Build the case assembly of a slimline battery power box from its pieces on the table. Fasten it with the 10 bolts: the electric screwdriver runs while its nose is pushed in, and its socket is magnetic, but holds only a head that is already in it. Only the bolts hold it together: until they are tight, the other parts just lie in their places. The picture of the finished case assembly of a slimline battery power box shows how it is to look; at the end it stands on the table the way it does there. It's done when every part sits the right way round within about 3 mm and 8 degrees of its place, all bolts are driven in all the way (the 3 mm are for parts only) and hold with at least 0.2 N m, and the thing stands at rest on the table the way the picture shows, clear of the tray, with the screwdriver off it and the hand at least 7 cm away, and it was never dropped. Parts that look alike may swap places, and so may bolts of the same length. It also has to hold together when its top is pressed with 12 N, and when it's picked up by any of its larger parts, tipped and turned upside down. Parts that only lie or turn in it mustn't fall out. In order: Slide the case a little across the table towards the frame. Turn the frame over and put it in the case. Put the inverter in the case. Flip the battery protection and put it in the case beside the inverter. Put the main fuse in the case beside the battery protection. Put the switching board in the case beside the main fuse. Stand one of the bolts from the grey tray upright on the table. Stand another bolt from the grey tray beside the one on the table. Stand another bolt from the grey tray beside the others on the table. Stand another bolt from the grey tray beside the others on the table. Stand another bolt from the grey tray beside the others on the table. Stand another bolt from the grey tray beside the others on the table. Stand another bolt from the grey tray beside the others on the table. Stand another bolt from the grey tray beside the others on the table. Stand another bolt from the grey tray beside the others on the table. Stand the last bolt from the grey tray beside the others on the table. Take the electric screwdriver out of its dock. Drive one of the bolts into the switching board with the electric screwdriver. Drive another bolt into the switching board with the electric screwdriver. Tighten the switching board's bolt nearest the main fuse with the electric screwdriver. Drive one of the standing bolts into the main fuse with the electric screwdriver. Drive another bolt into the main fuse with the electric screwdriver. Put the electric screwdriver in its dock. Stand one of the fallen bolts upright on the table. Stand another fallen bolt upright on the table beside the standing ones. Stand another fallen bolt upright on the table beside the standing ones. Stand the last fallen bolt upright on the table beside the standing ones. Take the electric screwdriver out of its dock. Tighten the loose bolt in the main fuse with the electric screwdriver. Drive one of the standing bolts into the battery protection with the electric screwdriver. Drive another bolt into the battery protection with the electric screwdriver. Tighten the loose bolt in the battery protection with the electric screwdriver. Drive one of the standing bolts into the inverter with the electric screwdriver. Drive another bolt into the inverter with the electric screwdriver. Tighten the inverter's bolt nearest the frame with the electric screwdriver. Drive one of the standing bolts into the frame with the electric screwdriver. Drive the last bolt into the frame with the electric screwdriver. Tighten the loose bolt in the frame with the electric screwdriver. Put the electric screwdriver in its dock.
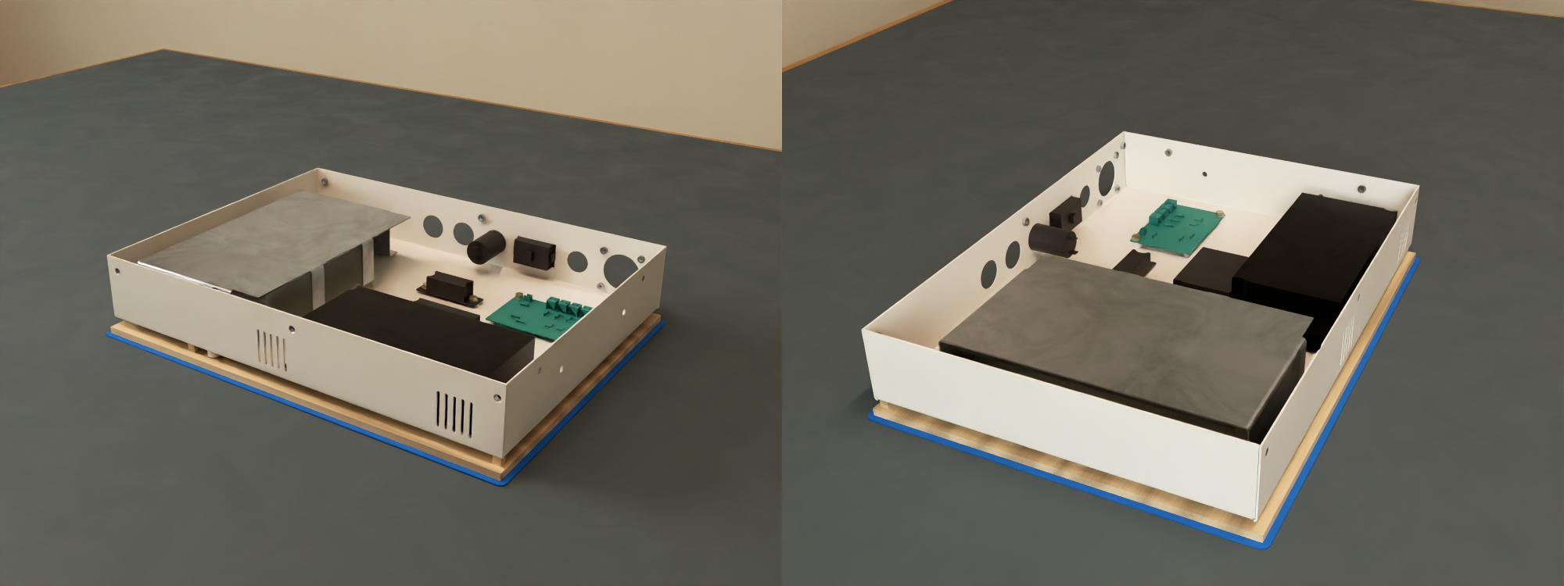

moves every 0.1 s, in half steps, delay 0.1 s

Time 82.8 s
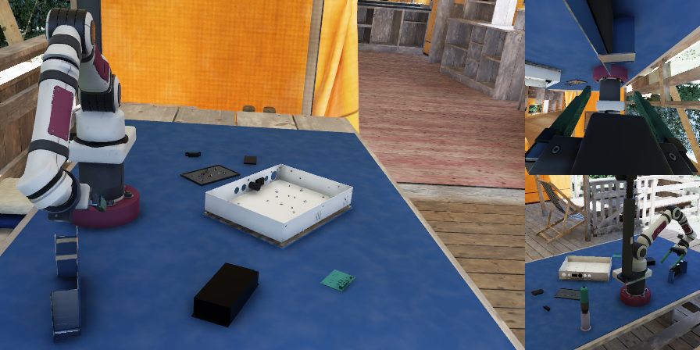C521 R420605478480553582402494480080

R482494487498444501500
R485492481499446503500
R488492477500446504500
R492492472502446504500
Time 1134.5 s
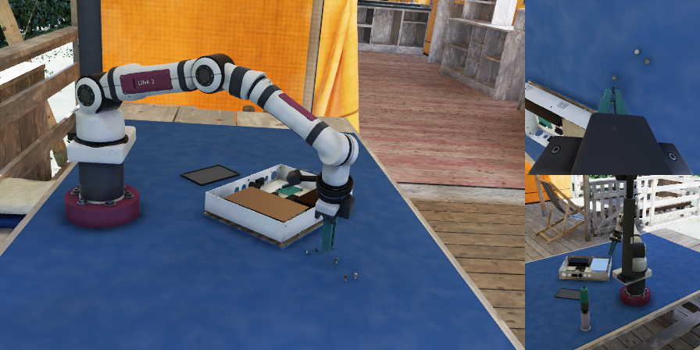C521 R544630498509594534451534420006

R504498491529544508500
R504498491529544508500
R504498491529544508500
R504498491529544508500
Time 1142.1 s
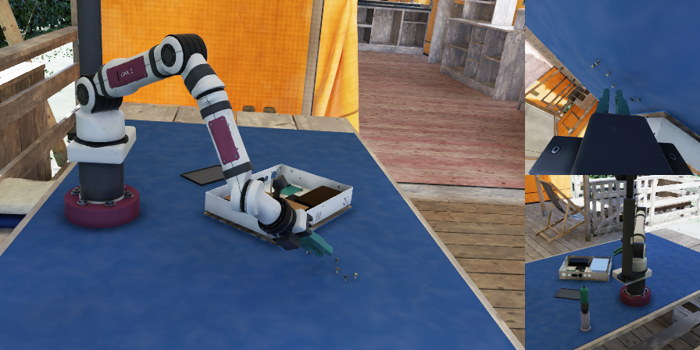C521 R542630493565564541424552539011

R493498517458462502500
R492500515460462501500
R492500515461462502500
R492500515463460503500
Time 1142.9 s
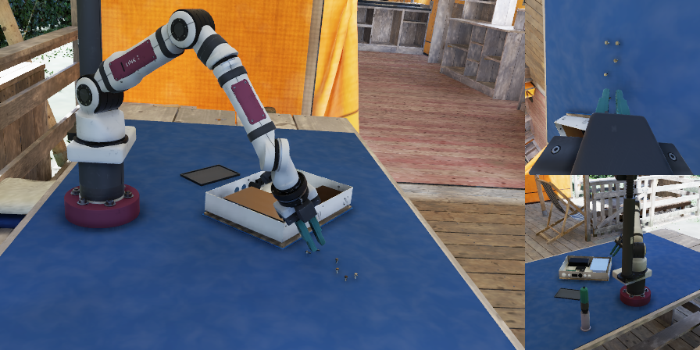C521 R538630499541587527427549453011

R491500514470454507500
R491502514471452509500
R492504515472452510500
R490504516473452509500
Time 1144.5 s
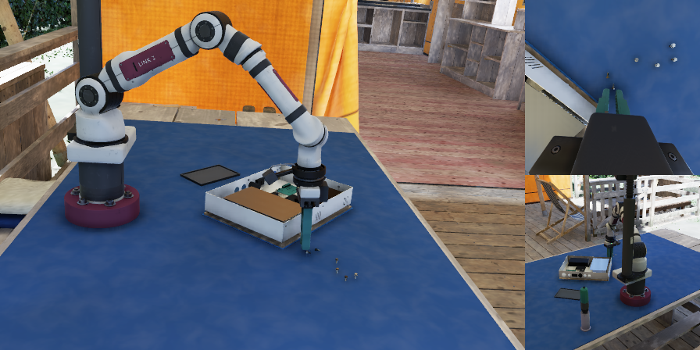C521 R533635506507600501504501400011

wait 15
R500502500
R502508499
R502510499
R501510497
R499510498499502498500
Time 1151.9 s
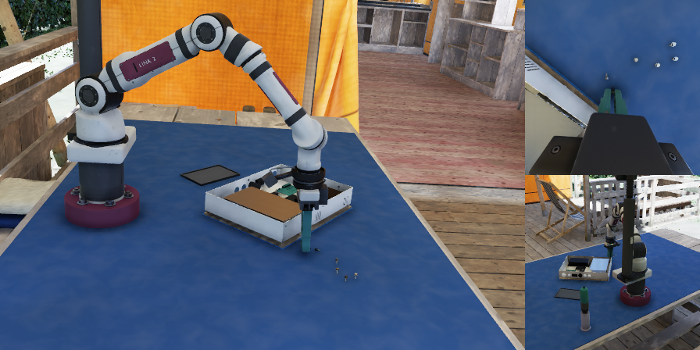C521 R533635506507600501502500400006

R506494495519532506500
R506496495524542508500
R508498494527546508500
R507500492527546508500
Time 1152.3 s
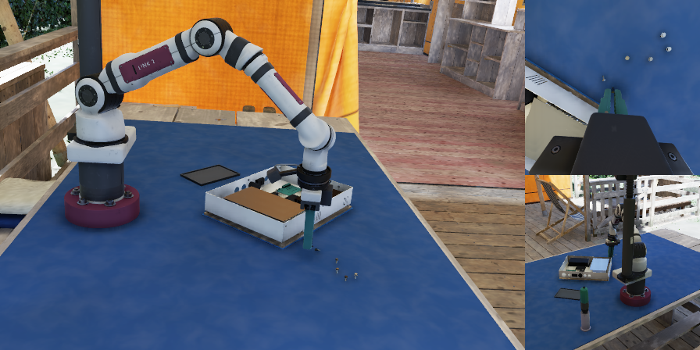C521 R534634505504599512479513403006

R507500492527546508500
R510500493527548508500
R510502493529548508500
R507500492529546508500
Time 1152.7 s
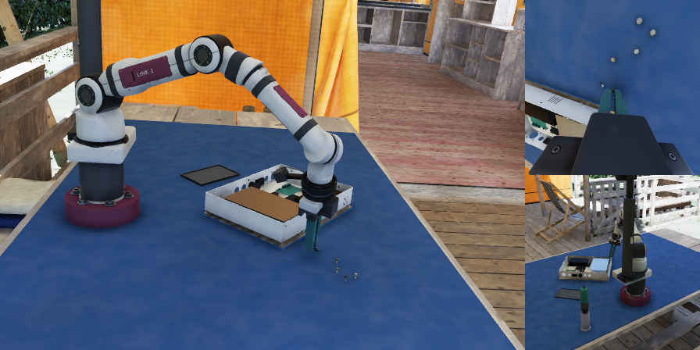C521 R536634503505595530445528421006

R507498492529546508500
R510500493529546508500
R510500493529546508500
R507498492529546508500
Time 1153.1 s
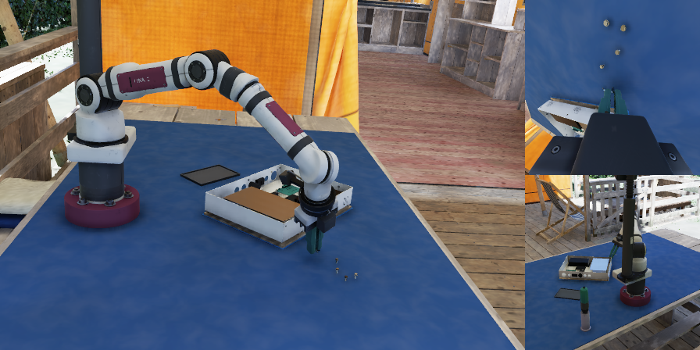C521 R537634502513587547420538453006

R509498491529546508500
R509498491531546507500
R509500491531546507500
R509500491531544507500
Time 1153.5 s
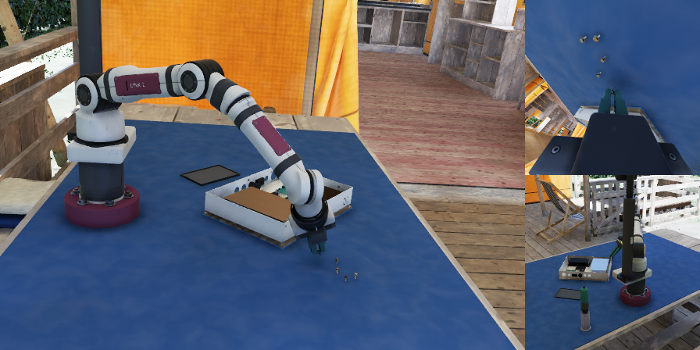C521 R539633501527576558408538493006

R509498491532544506500
R509498491532544506500
R508498489531544504500
R508498489533544503500
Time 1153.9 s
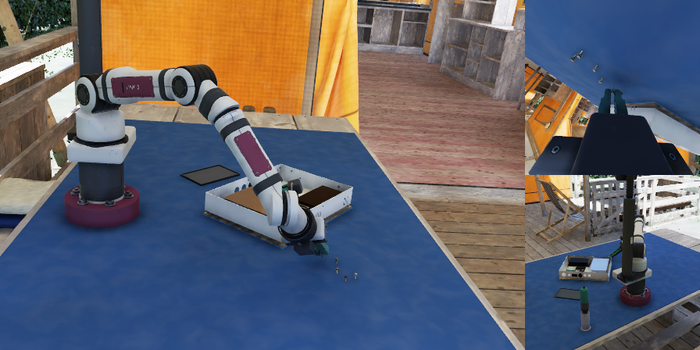C521 R541633499544564563410530532006

R509500491533544503500
R509500491533544503500
R508498489535544502500
R508500489534542500500
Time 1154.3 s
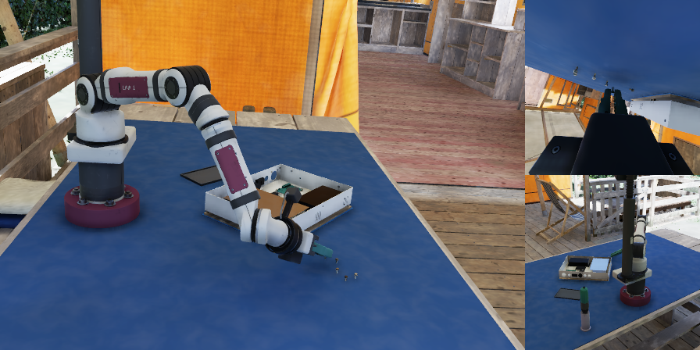C521 R544632498564549559427515566006

R506506490527534500500
R505512493520526499500
R503514496511514499500
R500514500
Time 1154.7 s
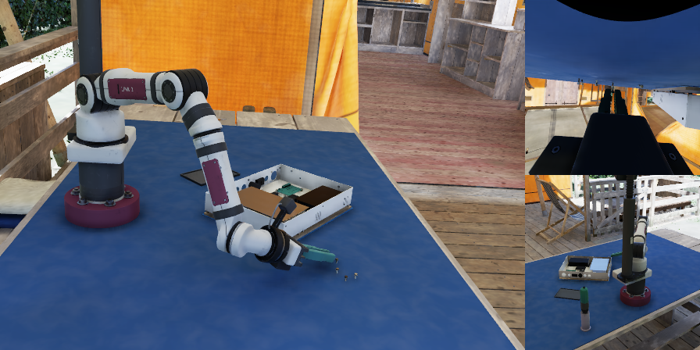C521 R546633496579538549447499585006

R500510500
hold
hold
hold
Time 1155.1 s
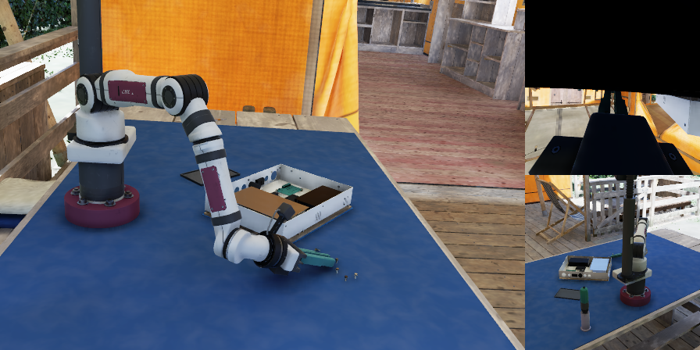C521 R546635496579537548449498586006

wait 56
R500500500500500500505
hold
hold
R496498497
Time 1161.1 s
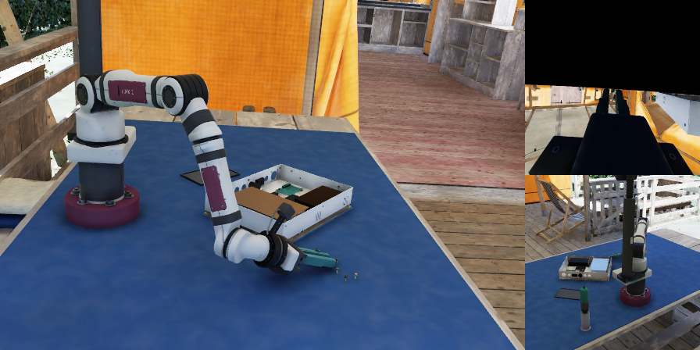C521 R546635496579537548449498586011

R493496495
R487492493
R485490492
R486488494496494500500
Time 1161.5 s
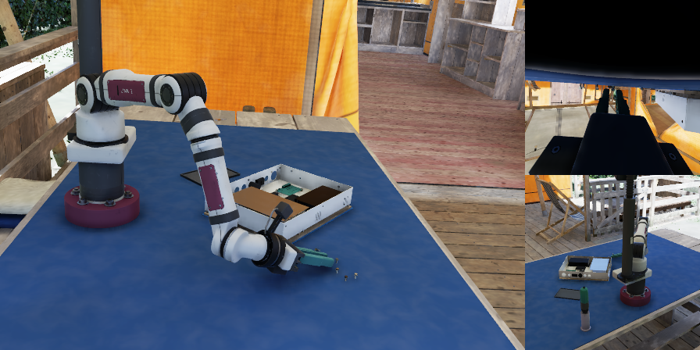C521 R544634495579537548449498586011

R487486498488484499500
R491486505479472499500
R497490511472462499500
R500492513469458496500
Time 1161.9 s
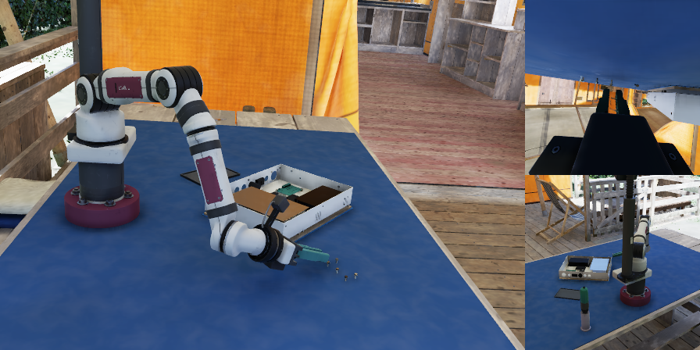C521 R541631494572543555436508577011

R500494513466456495500
R500494513466456495500
R498494514468456494500
R498496514468456494500
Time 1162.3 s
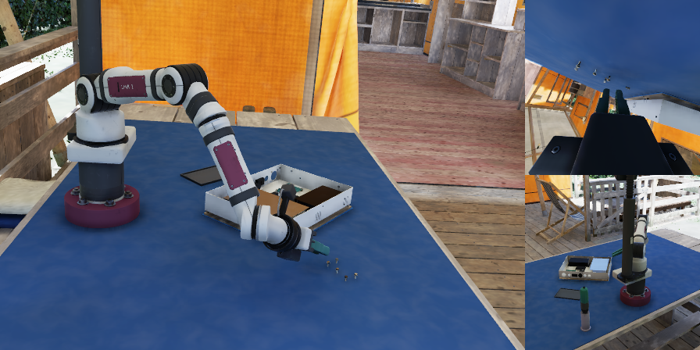C521 R541630497556554563418525551011

R498496514467454493500
R499496512469456492500
R500498513470456491500
R498500513470454491500
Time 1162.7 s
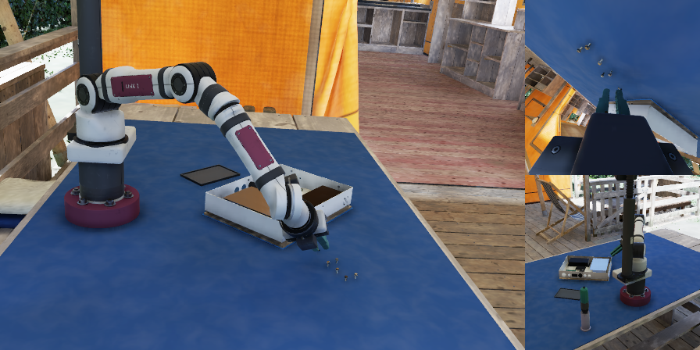C521 R540630499535569564408539508011

R498500513470454491500
R498500513470454491500
R498500513470456491500
R498500513470456491500
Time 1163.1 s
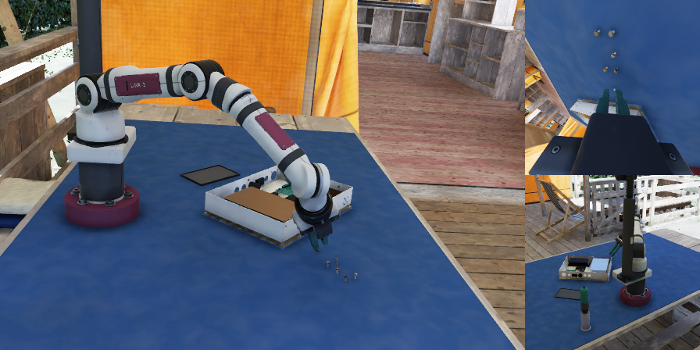C521 R539630501521579558414543472011

R498500513470454491500
R498500513472452490500
R498500513472454490500
R497500511472454490500
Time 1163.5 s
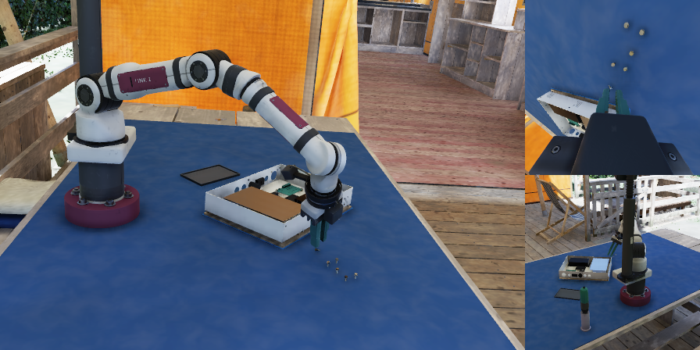C521 R539630504509589544434539435011

R497500511472452490500
R499502512473452492500
R499502512473454492500
R498504510472454490500
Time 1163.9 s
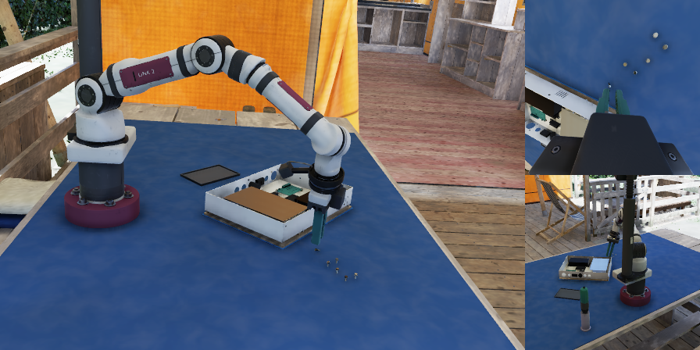C521 R539630506504596527466527410011

R498504510472454490500
R498506510474458493500
R498508510477462494500
R499514507484472495500
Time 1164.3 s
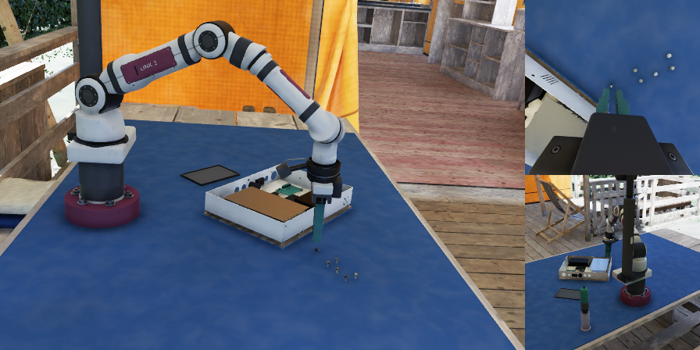C521 R539631508505600508500508400011

R500518504492486497500
R499516503497494499500
hold
hold
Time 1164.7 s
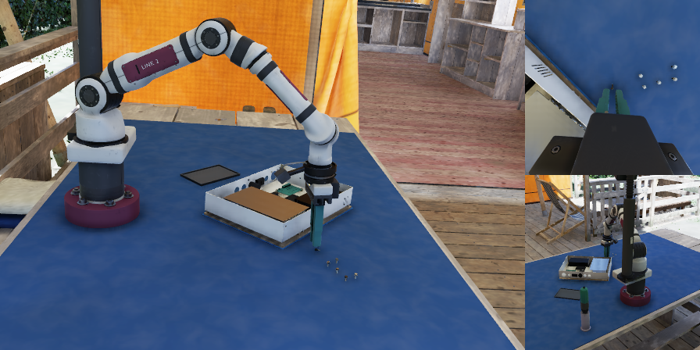C521 R539634509506600501515500401011

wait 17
R500502500
R500506500500502500500
R498510501
R498512501500502500500
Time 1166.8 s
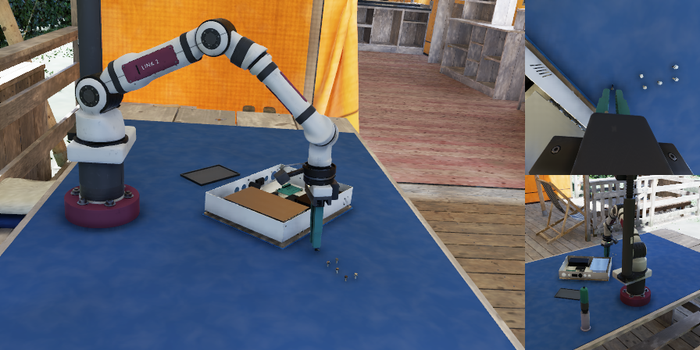C521 R539635509507600501514500401011

R498512501
R500510500
R502510499
hold
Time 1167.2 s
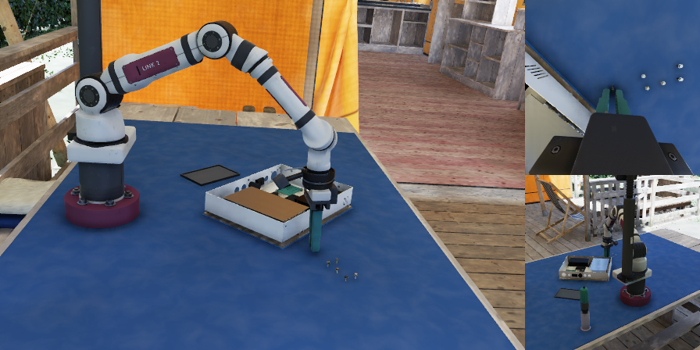C521 R539637509506600501513500401011

R500504500
hold
R498504501
hold
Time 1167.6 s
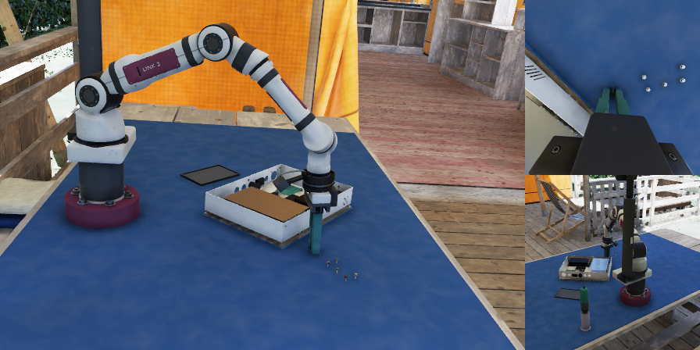C521 R539638509507600501513500401011

R500502500
R500504500
hold
R500500500
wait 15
R500500500500500500497
hold
hold
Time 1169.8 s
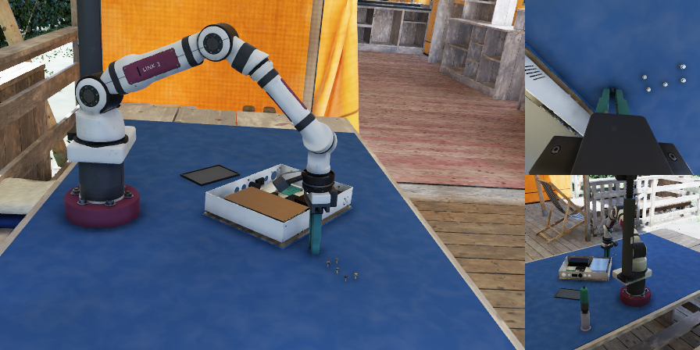C521 R539639509507600501513500401007

R500502500500500500497
hold
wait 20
R500498500
R500494500
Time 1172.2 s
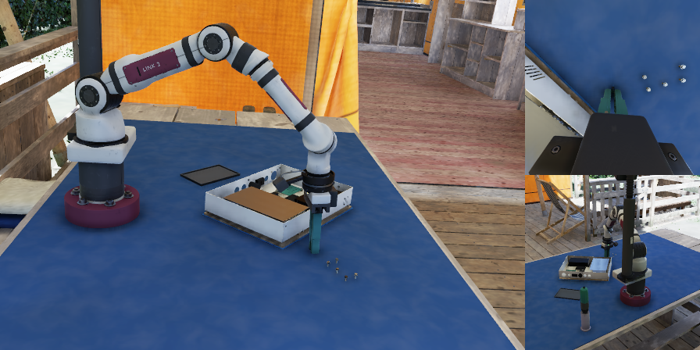C521 R539639509507600501513500401006

R500488500
R500482500
R500478500503502501500
R503476496505512502500
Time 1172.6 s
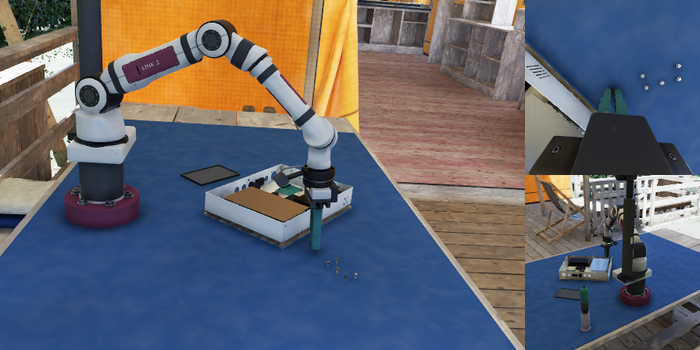C521 R539635509507600501513501401006

R503478492511524503500
R502484487519534506500
R504492487524542508500
R504496487525546509500
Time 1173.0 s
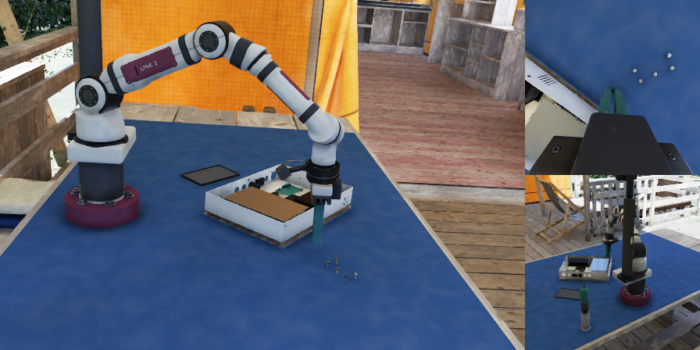C521 R539631507504599511492511401006

R503496485525546509500
R503496485526546507500
R503496485526546507500
R504496482525546509500
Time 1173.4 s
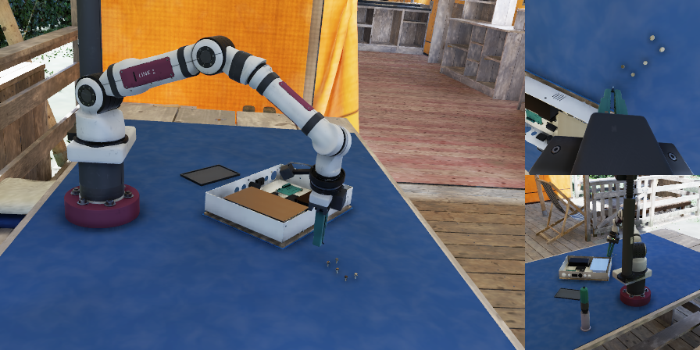C521 R539631504505596528457528414006

R504498482527544508500
R503500485526544507500
R503498485527546508500
R504498482527546508500
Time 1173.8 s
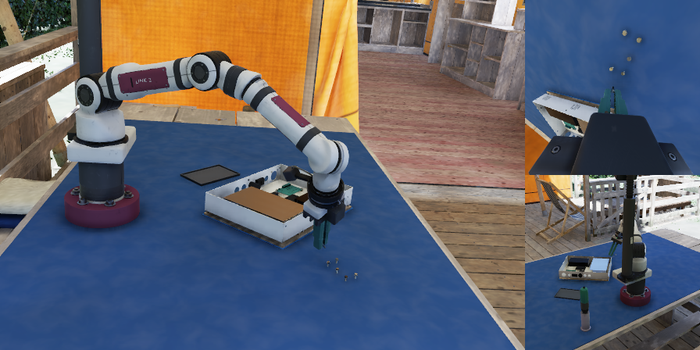C521 R540630501511589544429538441006

R504500482527544508500
R503500485529544508500
R503498485529544508500
R504500482529544508500
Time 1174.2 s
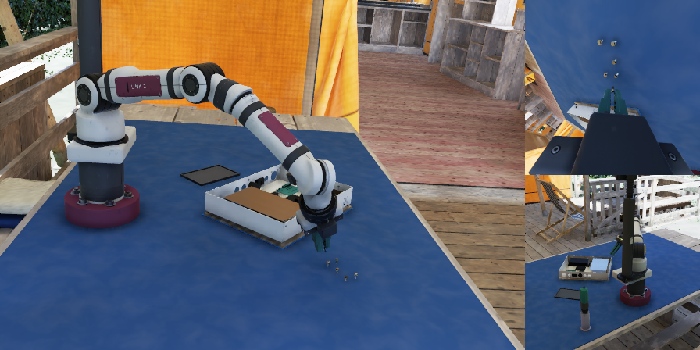C521 R541630498523579556412542477006

R504500482530544505500
R502500483530542505500
R504498482531542507500
R506500481531542507500
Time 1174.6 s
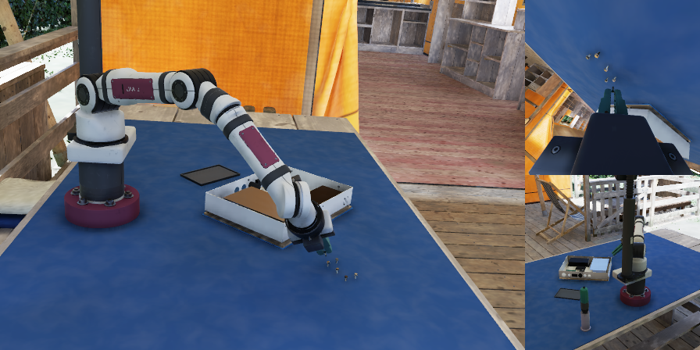C521 R542630494539568563409538516006

R504502482531542504500
R504500482533542503500
R503502480533542503500
R501504481533542503500
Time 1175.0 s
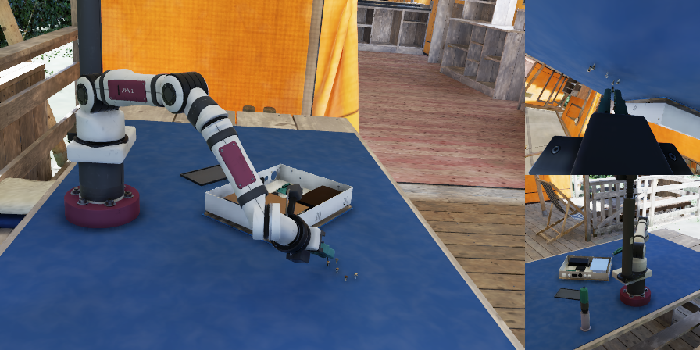C521 R543630490560552561421524557006

R501504481533540503500
R501506481534540500500
R501512481531536499500
R502520486522528500500
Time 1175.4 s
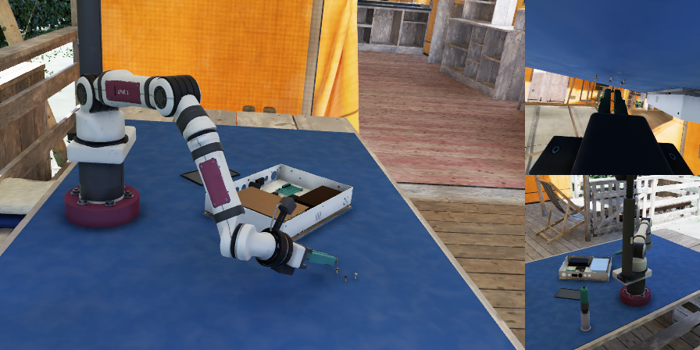C521 R544630487575540553439507579006

R501526493515518499500
R500522496
R499514498
hold
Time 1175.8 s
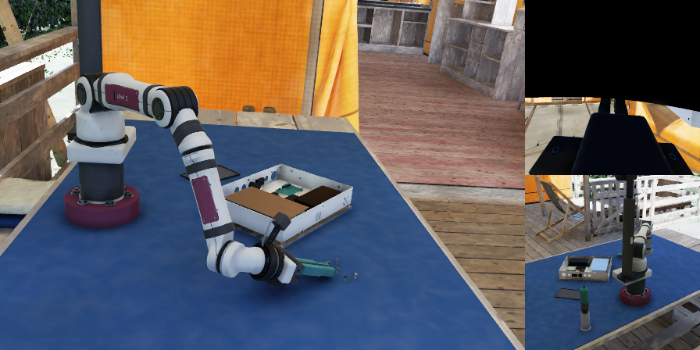C521 R544635485580534549448500586006

hold
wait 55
R500502500500500500505
hold
hold
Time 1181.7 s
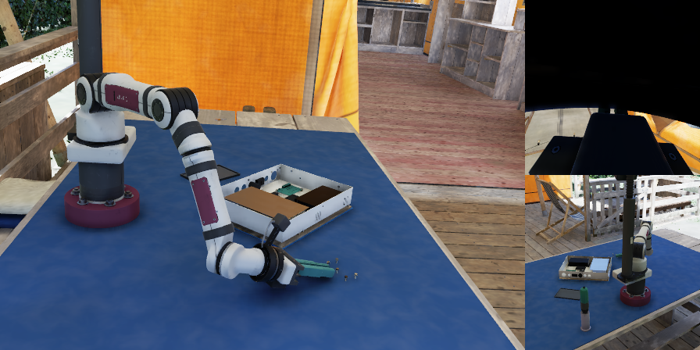C521 R544635485581534548449500586011

hold
R498498501
R495496498
R490494494
R486492491
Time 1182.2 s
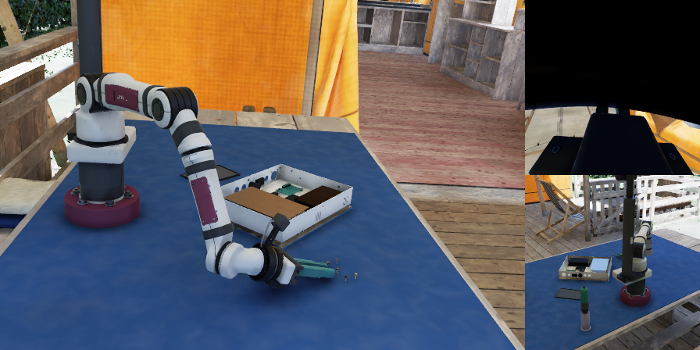C521 R544635485581534548449500586011

R487486493
R500472500499498503500
R515458515501494506540
R530446541501490511540
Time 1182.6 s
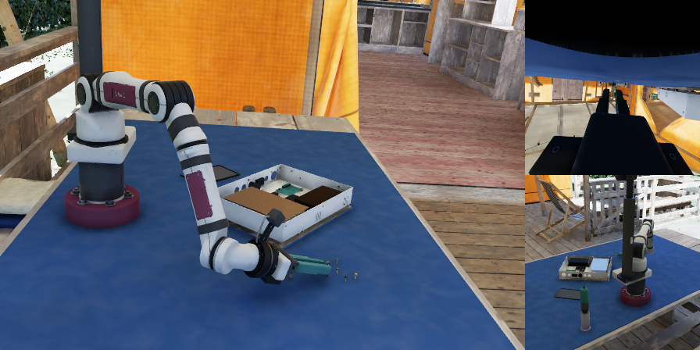C521 R542631484580535548448500586011

R540440565500486513540
R541446582500482513536
R536452592501480515500
R529458595499480516500
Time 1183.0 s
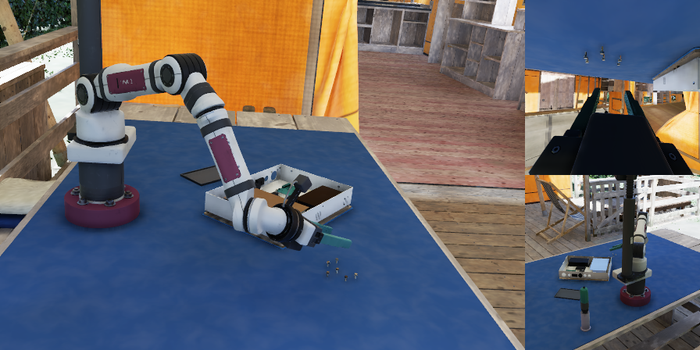C521 R550618499570543557439493579059

R522462594499482516500
R517466597499482516500
R513468602497480515500
R506468603495480516500
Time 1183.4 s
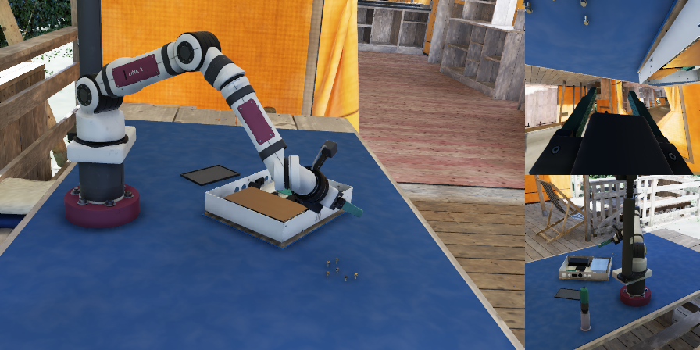C521 R555611518557551564431487572060

R502470603495480516500
R497474603495480516500
R493474603495482516500
R488474606495482516500
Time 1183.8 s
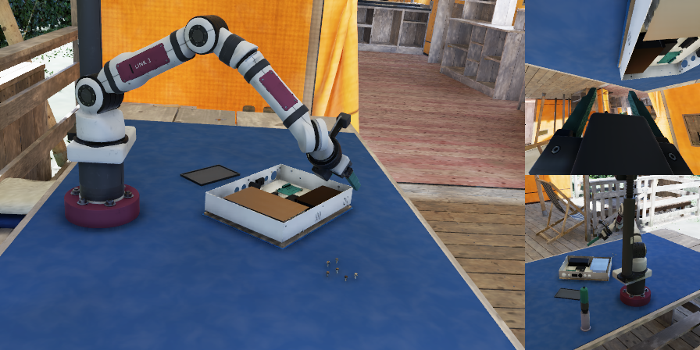C521 R555605540540561569424481562060

R483476606494482514500
R479480601492482515500
R475480599490480516500
R468478598490480514500
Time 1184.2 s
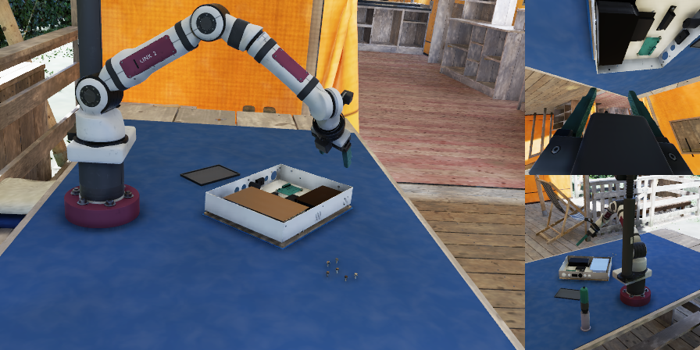C521 R552600563523569569419475553060

R461478597491482514500
R459480594490482512500
R454482594489482513500
R452482593487482514500
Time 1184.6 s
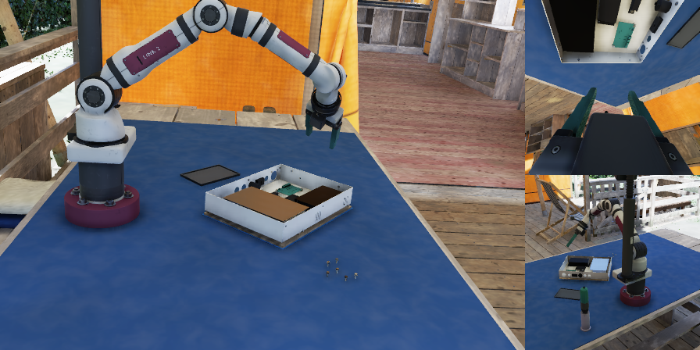C521 R544595584507576564415471544060

R446482591488482511500
R443484589488482511500
R439486586486482512500
R433484583485482510500
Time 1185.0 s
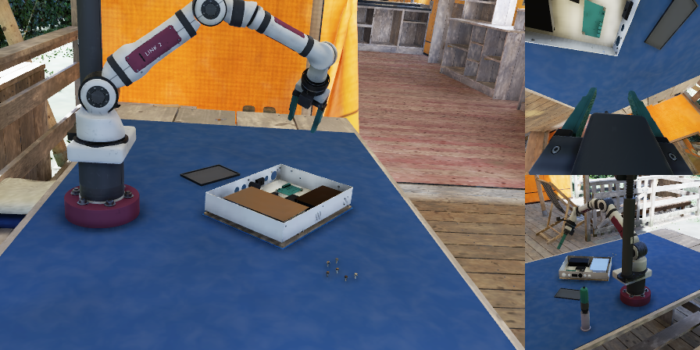C521 R532591604492583555413468536060

R429482580486482507500
R426482575486482507500
R424482571484482508500
R420484567483484507500
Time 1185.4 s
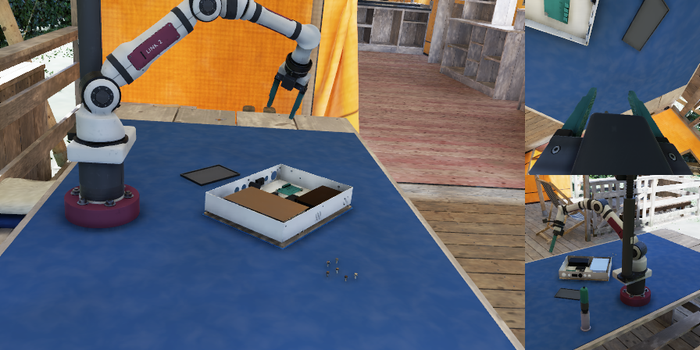C521 R517588621481588543410466528060

R416488564482484505500
R413488561482482505500
R411488558484482504500
R411488553483482502500
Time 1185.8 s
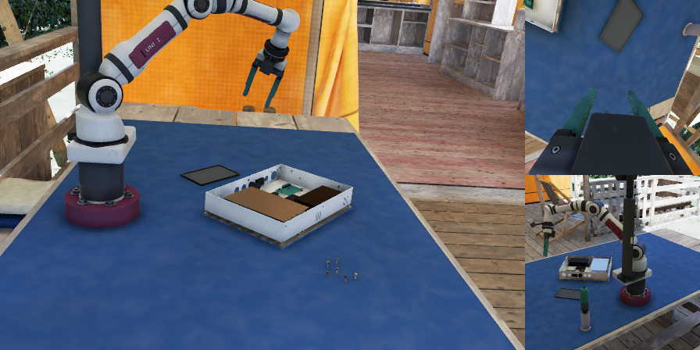C521 R499585636473593527408467522060

R410488547483482502500
R404490541482484500500
R402490537481484499500
R399490532481482499500
